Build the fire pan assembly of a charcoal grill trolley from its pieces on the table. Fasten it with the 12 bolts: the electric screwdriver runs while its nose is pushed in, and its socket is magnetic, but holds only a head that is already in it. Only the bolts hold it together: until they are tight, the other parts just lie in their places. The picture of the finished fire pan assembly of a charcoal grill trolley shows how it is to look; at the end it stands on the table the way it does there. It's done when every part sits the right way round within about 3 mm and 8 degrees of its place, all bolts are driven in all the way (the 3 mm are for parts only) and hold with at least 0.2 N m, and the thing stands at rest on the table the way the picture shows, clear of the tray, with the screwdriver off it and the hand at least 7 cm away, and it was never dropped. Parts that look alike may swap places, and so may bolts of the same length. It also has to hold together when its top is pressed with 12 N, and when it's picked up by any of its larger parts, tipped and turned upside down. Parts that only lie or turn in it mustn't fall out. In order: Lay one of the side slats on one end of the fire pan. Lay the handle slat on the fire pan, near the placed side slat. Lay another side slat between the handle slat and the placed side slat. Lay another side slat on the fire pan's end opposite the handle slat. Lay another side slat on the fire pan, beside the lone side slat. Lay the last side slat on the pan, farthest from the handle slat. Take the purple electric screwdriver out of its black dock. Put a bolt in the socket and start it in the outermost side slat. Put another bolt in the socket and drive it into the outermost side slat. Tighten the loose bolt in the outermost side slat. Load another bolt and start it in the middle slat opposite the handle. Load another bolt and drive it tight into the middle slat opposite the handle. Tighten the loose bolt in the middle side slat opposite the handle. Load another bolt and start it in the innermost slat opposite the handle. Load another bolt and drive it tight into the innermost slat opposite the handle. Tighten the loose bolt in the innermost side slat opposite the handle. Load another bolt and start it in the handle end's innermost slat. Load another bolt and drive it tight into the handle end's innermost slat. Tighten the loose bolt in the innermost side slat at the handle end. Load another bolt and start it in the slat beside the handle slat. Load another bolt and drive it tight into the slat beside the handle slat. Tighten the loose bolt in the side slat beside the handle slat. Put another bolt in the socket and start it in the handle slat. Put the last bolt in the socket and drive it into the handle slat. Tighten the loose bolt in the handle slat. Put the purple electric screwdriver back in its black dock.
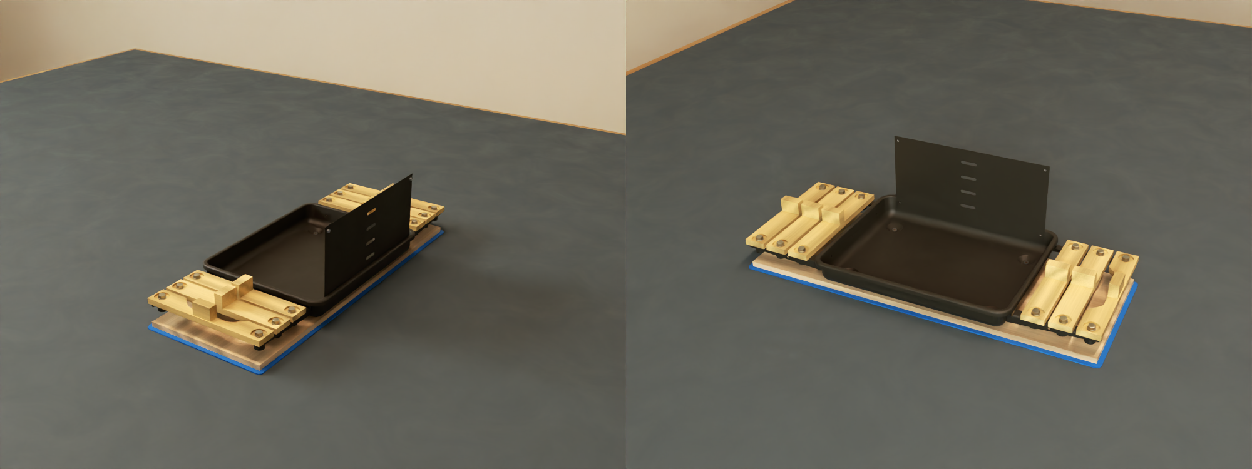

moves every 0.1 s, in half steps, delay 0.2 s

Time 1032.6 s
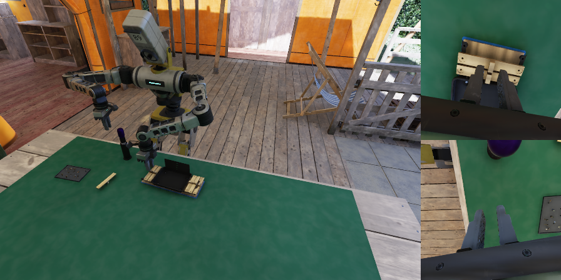C536 R360673508500600500493500400019e304622553 L424703461500600500532501595022e493627471

hold
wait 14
L500504500
L500514500
L500522500
L500524500
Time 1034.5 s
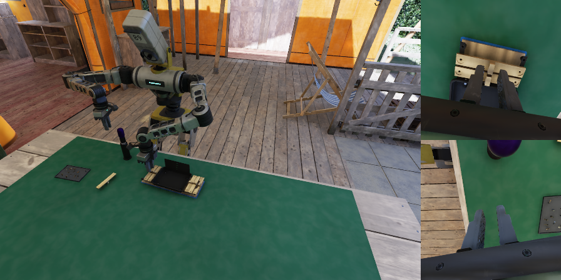C536 R360673508500600500493500400019e304622553 L424705461500600500532500595022e492629471

L500520500
hold
hold
L500500500500500500478
hold
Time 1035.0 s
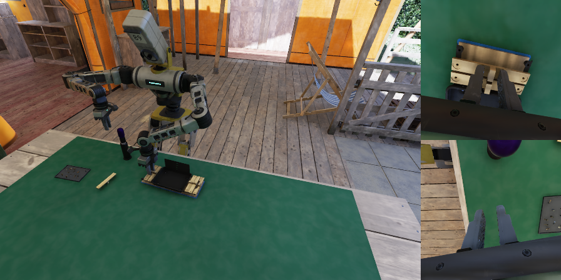C536 R360673508500600500493500400019e304622553 L425710461500600500532500595022e492631471

hold
hold
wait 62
L500488500500498500500
L499474502500496500500
L500470500500478500500
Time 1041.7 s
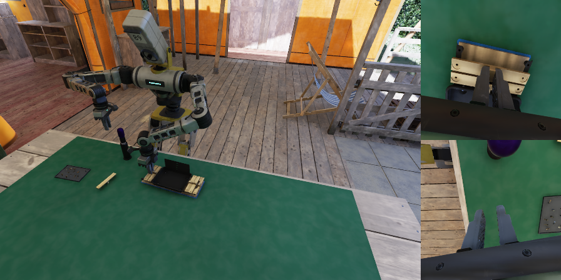C536 R360673508500600500493500400019e304622553 L425710461500600500532500595007e492631471

L500476500500454500500
L502484501500438500500
L502488501500432500500
L500490500500430500500e500492500
L500492500500430500500
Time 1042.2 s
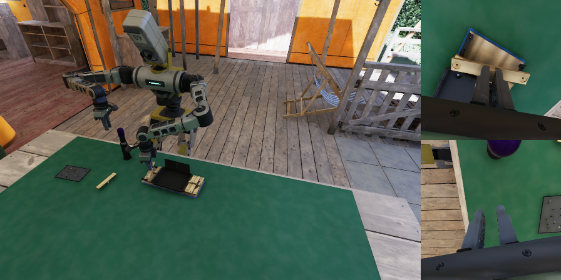C536 R360673508500600500493500400019e304622553 L425704461500600500502500600007e493629471

L500492500500430500500
L500494500500430500500
L500494500498430499500
L500494500498430499500
L499494502500430500500
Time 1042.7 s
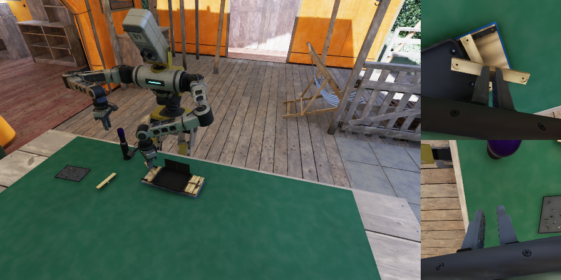C536 R360673508500600500493500400019e304621553 L425701461500600500434500576007e494628471

L499494502500430500500
L500496500500430500500e498498499
L498496499500430500500
L498496499500430500500
L500498500500430500500
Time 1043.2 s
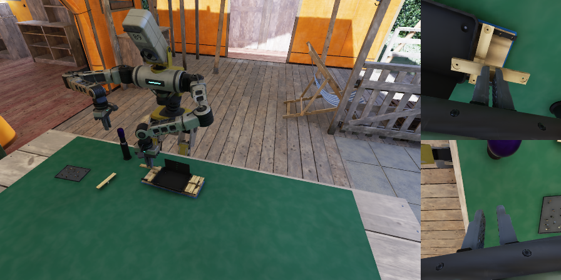C536 R360673508500600500493500400019e304621553 L425700461501600500403501525007e494629471

L500498500500430500500
L500498500498430499500
L500498500498430499500
L499500502500430500500
L500502500500430500500e498500499
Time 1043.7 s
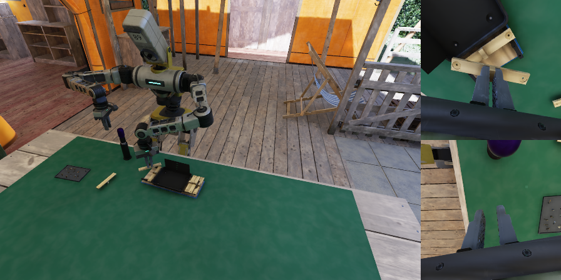C536 R360673508500600500493500400019e304621553 L425699461502600500411501454007e494630471

L501502498500430500500
L500506500500434500500
L500514500500442500500
L499522502498462499500
L499526502
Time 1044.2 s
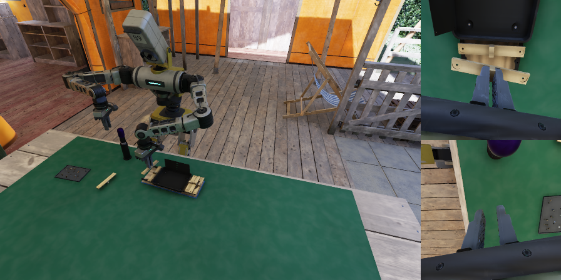C536 R360673508500600500493500400019e304622553 L425700461502600501457501410007e494631471

L500520500500498500500
hold
L500502500
L500500500
hold
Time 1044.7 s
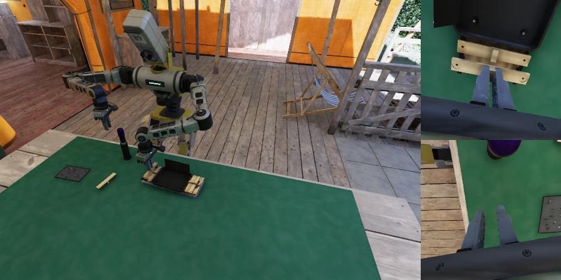C536 R360673508500600500493500400019e304622553 L424705461502600500468501405007e493634471

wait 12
L500506500499498502500
L501512498
L501516498
L500518500
L499516502
L500512500
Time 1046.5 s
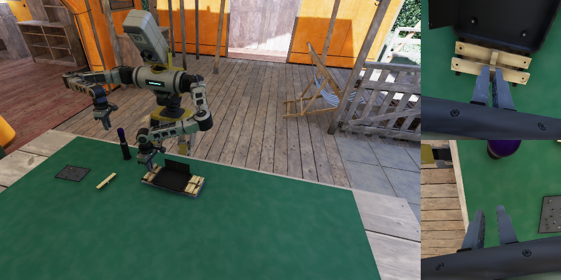C536 R360673508500600500493500400019e304622553 L425707461501600500468500405007e493635472

L500510500
L500508500
L500504500
hold
hold
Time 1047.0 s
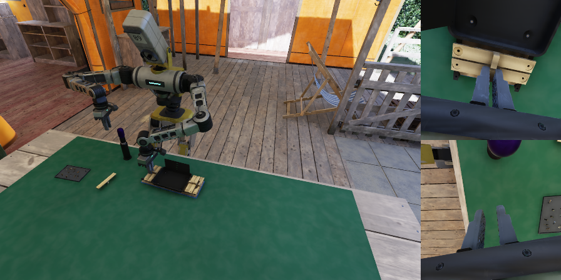C536 R360673508500600500493500400019e304622553 L424710461501600500468500405007e493637472

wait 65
L500502500500500500515
hold
hold
hold
R501500498 L500498500
R504508486500496500500 L500486500
R509518470500488500512 L501470498500502500500
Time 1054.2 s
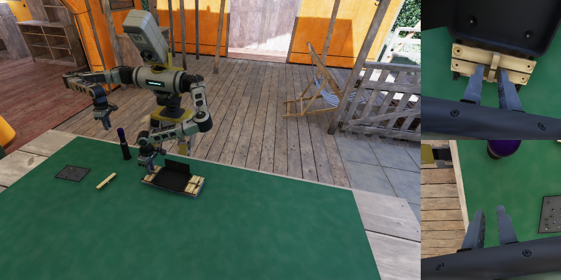C536 R360673508500600500493500400019e304622553 L424710461501600500468500405022e493637472

R515528450500476500500 L504456498500510500500
R520534435500464500500 L509444501502520501500
R523536422500452500500 L521438501502536501500
R525538419500444500500 L532436501501552498500
R527542416500438500500 L541438502500560500500e541458507
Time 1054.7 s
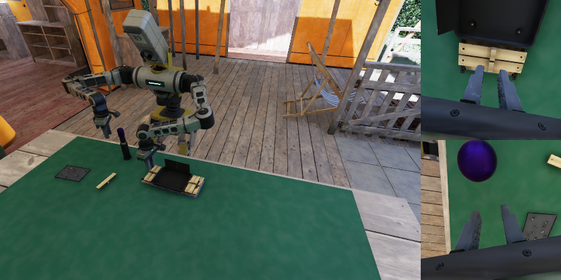C536 R363679495500600501515501401031e308625544 L426699461500600500458500409022e495632471

R527542413497434501500 L549444505500562500500
R527546416497432501500 L556448505500560500500
R527550416500432500500 L560448502500558500500
R524556421500436500500 L560448502501546498500
R521560430498446499500 L553450503501530498500
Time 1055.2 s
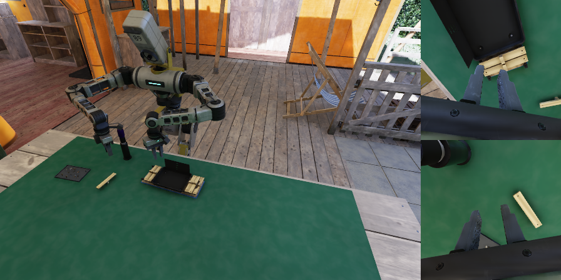C536 R369690474499600501564501423031e321630526 L437685461500600499419500441022e508623474

R514562452498466499500 L538460503500516500500
R507560474499484502500 L525472502
R502548489 L513486499
R500532496
R501516498498500499500
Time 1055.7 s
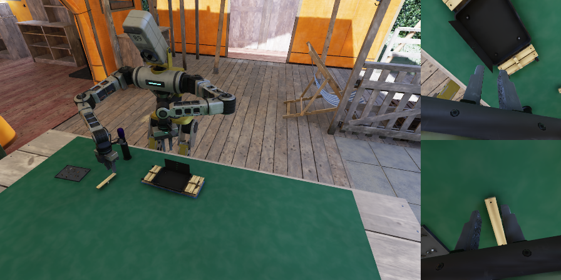C536 R374707458499600501589502455031e334637516 L450672462500600499407500464022e520618480

R500506500
hold
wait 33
R500502500
R500510500
R500520500500498500500
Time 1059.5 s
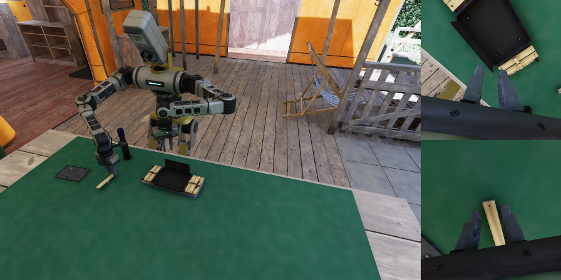C536 R374711458499600500589501455031e335639516 L450672462500600499407500464022e520618480

R498524499
R497522501
R499512502
hold
hold
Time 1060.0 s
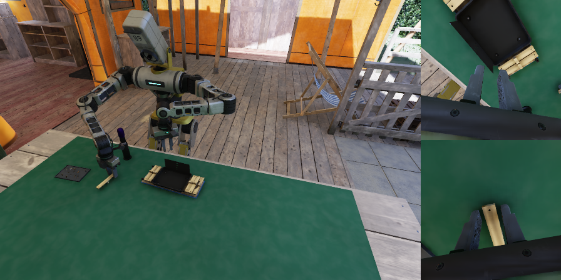C536 R374715458499600500590501456031e336642516 L450672462500600499407500464022e520618480

R500500500500500500469
hold
hold
hold
hold
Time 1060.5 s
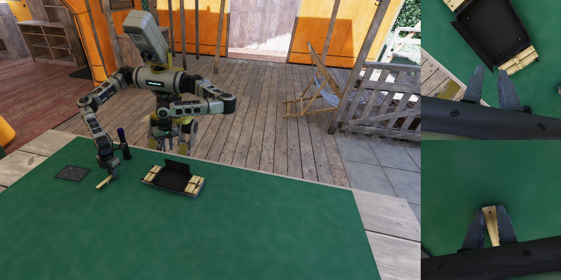C536 R374716458499600500590501456018e336642516 L450672462500600499407500464022e520618480

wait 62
R500494500 L496498502502500501500
R500476500 L490496505503500507500
R500452500 L480494509504502517500
R505428503 L470492514508502529500
R514412509500504496500 L463488517511504538500
R520406513498518485500 L462486519512506545500
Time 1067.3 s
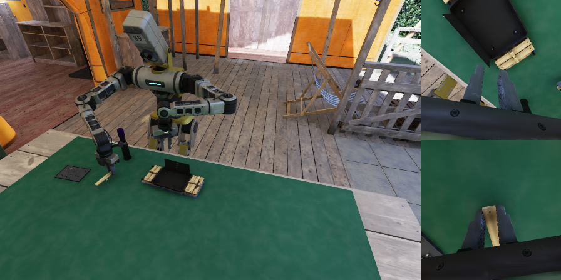C536 R374708458499600500590501456018e335639516 L447671463491600502407493464022e521618481

R525412516495532473500 L462484519513504551500
R527426517496544462500e454484535 L463482517513504551500
R529438514500552455500 L464482515513504551500
R529446511502554452500 L464482515512504552500
R527452513508554450500 L467482515512504552500
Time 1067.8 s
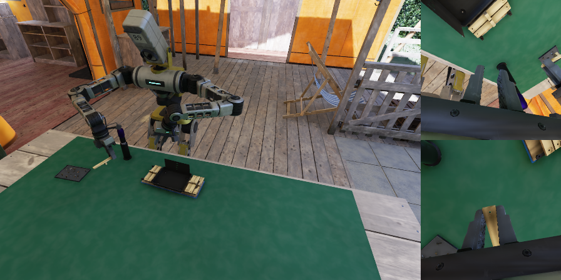C536 R380685462521598494572480434018e326631521 L437667468450585515417457465022e530623487

R526452514512552448500 L470480514510504551500
R526454514514548448500 L470478514510504551500
R526456514520544446500 L470478514510504551500
R526456514524542444500 L469478516510502551500
R526454514526540443500 L467478515512502552500
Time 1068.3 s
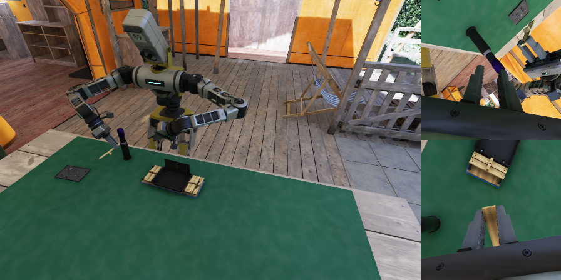C536 R388671466559579483518466408018e316635533 L428662472417550526444427461022e536630494

R526454514528536444500 L464478515511502550500
R525456513533530445500 L461480513509500546500
R522458514535526441500 L458482514507500538500
R523456517537522441500 L460490515503500521500
R524454518537518441500 L463496514
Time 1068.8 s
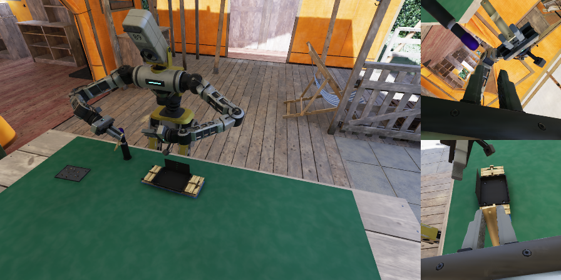C536 R394660469584549475476492403018e312642544 L419657476405509529478414454022e533643496

R525454520538514444500 L469500511
R523460519535508449500e503530521 L476500508
R516468515524504463500 L480502509e490498486
R511480512514502478500 L484502506
R506490506506500490500
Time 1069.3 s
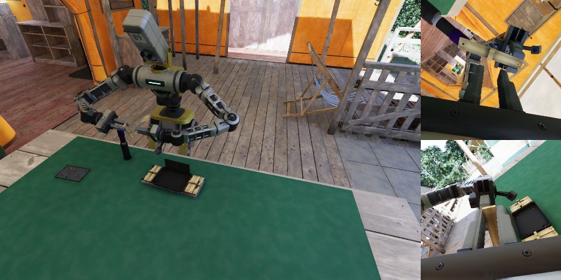C536 R401647474596506471471544415018e312651552 L410656479404500529486413452022e528650494

hold
hold
L500500500
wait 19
L496500502
L486498503
